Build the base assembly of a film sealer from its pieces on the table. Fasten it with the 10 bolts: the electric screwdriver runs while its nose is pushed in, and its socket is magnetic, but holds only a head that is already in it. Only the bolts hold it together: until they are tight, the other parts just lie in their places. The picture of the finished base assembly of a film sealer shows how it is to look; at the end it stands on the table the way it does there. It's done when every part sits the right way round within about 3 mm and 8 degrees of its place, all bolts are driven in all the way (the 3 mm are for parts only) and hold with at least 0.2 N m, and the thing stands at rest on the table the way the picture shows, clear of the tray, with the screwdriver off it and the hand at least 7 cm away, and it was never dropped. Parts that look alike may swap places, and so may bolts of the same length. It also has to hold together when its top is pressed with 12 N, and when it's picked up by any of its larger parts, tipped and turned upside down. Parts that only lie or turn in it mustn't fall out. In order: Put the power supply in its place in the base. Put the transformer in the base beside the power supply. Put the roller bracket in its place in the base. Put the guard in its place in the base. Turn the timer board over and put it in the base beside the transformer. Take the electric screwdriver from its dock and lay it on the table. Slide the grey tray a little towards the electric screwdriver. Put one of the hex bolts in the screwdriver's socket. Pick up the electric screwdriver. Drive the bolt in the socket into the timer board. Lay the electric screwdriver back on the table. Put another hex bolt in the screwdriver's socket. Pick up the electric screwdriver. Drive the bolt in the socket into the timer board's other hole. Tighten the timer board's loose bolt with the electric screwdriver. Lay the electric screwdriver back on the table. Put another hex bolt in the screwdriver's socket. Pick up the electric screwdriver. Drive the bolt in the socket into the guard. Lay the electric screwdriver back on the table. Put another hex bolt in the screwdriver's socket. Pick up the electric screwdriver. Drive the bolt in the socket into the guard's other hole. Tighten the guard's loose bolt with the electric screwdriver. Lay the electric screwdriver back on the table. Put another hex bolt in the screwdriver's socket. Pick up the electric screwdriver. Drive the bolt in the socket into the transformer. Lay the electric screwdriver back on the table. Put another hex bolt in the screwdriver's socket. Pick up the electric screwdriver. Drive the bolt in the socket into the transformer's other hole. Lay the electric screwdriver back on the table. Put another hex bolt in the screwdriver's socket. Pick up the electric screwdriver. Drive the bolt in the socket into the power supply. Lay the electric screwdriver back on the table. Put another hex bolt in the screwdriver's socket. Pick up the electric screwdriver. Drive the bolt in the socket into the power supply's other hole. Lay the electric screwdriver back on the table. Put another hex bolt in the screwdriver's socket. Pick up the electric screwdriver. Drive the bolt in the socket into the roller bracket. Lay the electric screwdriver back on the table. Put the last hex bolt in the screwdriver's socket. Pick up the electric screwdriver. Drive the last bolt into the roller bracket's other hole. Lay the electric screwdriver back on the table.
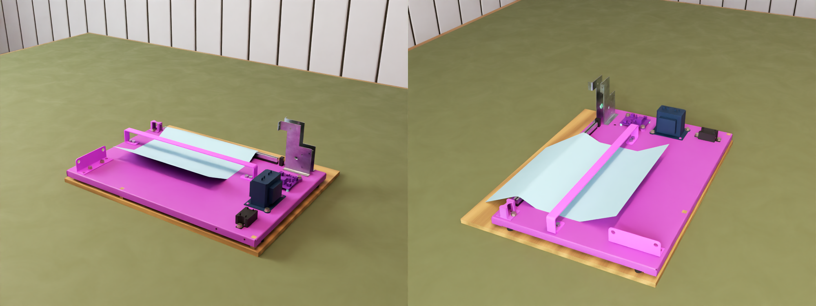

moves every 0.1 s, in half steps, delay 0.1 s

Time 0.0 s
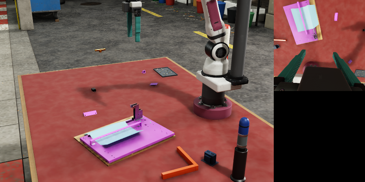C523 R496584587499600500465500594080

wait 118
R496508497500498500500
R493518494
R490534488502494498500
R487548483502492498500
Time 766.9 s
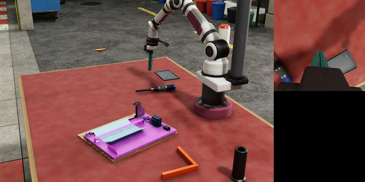C523 R511658702490599505523497597002

R445498411503472507500
R450502408502472509500
R456506405502470509500
R462508406502470509500
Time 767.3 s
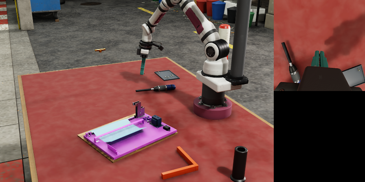C523 R502658686484599506505495600002

R464512409502472509500
R464522415500474508500
R467530422501476506500
R473532435501480504500
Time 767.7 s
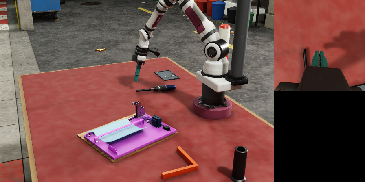C523 R494662667478597505486492599002

R481532451501484504500
R492528470499490504500
R499520484500494502500
R502514492
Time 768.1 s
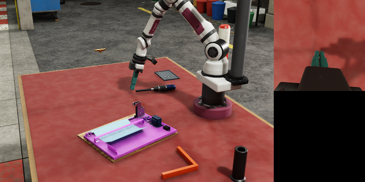C523 R491669658475597504477490597002

R501510496
hold
hold
hold
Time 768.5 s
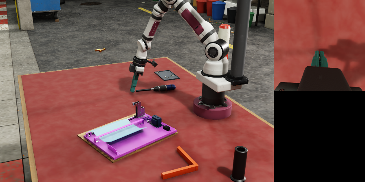C523 R491670657475597503476490597002

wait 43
R502500500
hold
R504500499
hold
hold
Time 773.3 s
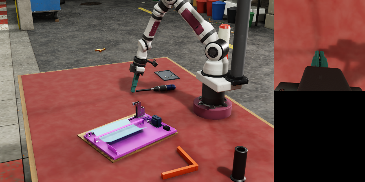C523 R492670657475597503476490597002

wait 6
R500498502
hold
hold
hold
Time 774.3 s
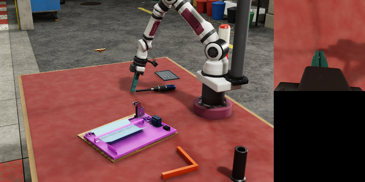C523 R492670658475597503476490597002

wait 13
R504502501
R506502501
R506502501
hold
R504500501
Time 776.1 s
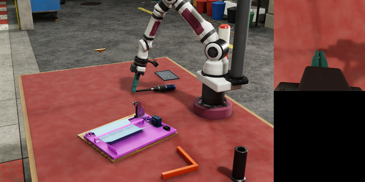C523 R493670658475597503476490597002

R504500503492500498500
R502502502480500496500
R502502500471500494500
R502500498469500494500
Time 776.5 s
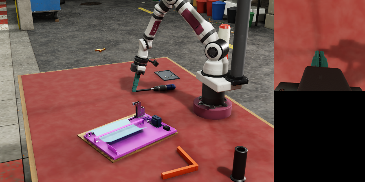C523 R493670658477597494476500597002

R504500501469500492500
R504500501469500492500
R504500501471500492500
R504502501471500494500
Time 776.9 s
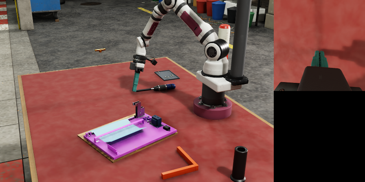C523 R494670658482594472476523594002

R504502501469500494500
R504502501469502492500
R504502501471500492500
R502502500471500494500
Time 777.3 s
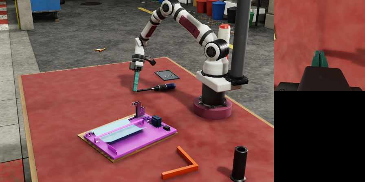C523 R495670658487587452479545587002

R502502500469500494500
R502500500469500492500
R502500500469500492500
R502502500469500494500
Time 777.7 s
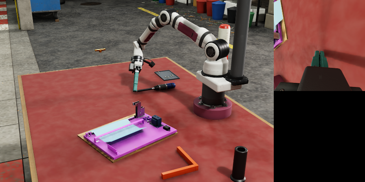C523 R495670658492574433481564574002

R504502501471502494500
R504502501471500492500
R502500498476500495500
hold
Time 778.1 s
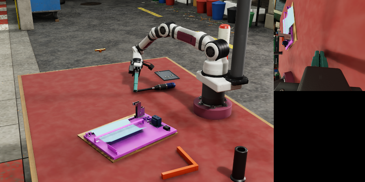C523 R496670658496559419485580559002

R502502500506500501500
R502502500520500504500
R502500500527500506500
R502498502531500506500
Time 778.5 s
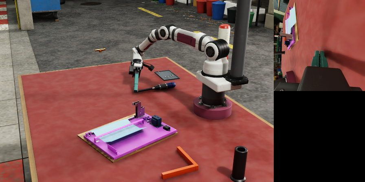C523 R496670658493565425483574565002

R504498503529498506500
R505498503525498505500
R502500500518500504500
R498500500
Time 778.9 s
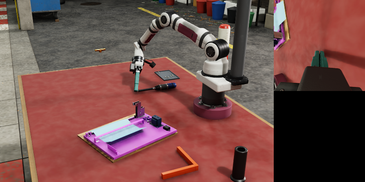C523 R496670659491577437481561577002

R494500499
R492500498
R494500499
hold
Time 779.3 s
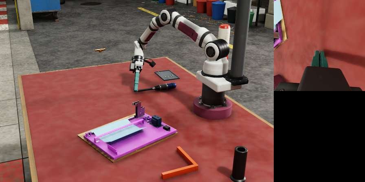C523 R495670658491578438481559578002

hold
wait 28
R498500500500500500515
R498500500500500500508
hold
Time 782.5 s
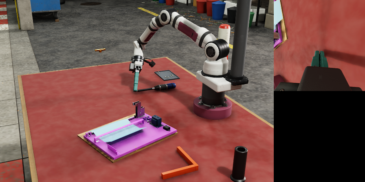C523 R495670658491578438481560578005

hold
hold
hold
hold
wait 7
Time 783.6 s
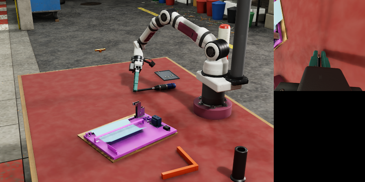C523 R495670658491578438481560578010

hold
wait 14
R502498502
R502496502
R501490504
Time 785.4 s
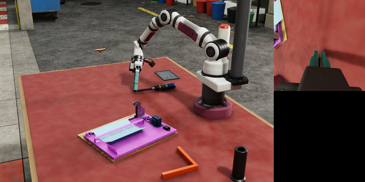C523 R495669659491578438481559578010

R503484507500500500505
R506476509496504497500
R508468510493510494510
R510460510488518491500
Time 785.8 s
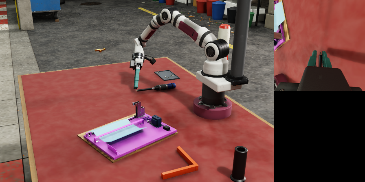C523 R496665660490577437484562577020

R512456509482526486505
R517458508477534481500
R521462506472540478505
R525466505468546475500
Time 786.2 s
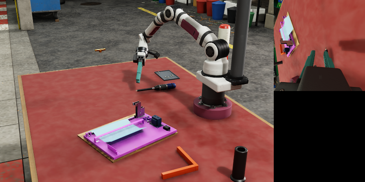C523 R500656662483568429511573567030

R526472503466546475505
R526478503466546475500
R524482503468546475506
R524482503469546473500
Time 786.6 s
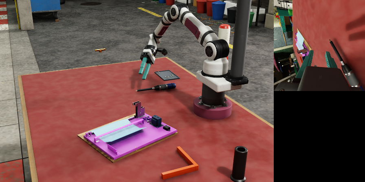C523 R505650663468555423544581539041

R524484503467546473504
R524488505468546475500
R523494507468546475500
R525498507468546475500
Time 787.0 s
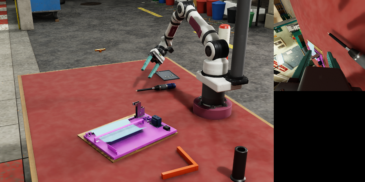C523 R510648664450545426566575501045

R525502507468546475500
R525504507468546475500
R523508507469546473504
R525510505469546473500
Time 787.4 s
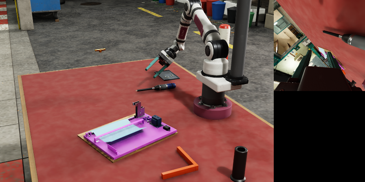C523 R515649665433539437572557460045

R525512505469546473500
R527518508468546475500
R525524507468546475497
R525528507469546473500
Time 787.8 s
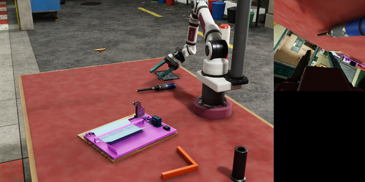C523 R521652667421539453559531426049

R525530505471544474507
R522532504474538478500
R518532504479532481500
R513526505485522485500
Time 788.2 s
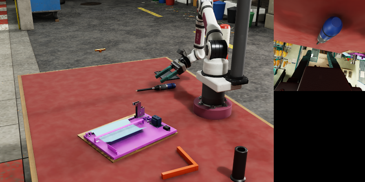C523 R525659668416544469538506408046

R509518504490514490500
R504510501495508495500
hold
R500500500
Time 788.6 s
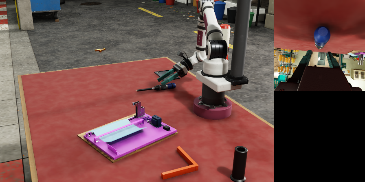C523 R527662669416547473531500405046

hold
hold
hold
hold
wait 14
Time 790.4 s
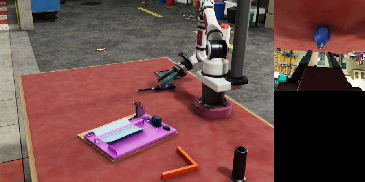C523 R527662669416547472531500405046

hold
hold
hold
hold
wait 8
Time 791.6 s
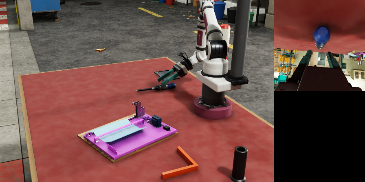C523 R527662669416547472531500405046

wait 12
R498504500
R496510499
R496516499
R498520500
R498524500
